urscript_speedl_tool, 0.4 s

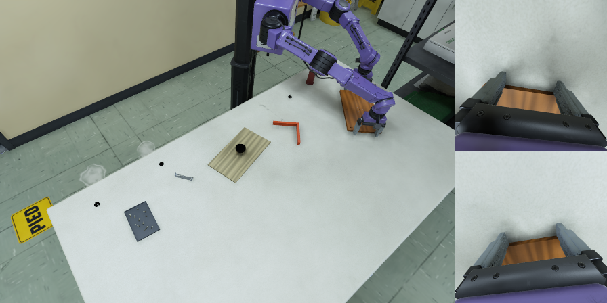R 695 1072 941, 0 100 -2, -99 0 11, 94. L 734 1075 1276, 0 100 2, 99 0 -11, 94. Base. Camera 1088, 0 79 61, 100 0 0

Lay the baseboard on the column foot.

speedl(in_tool([-0.003, 0.006, -0.112, -0.01, 0.01, 0.03]), a=5) # right
rq_move(0) # right
speedl(in_tool([0.001, 0.007, -0.115, 0.00, 0.01, 0.03]), a=5) # left
rq_move(0) # left
set_base([0.000, 0.000, 0.000])
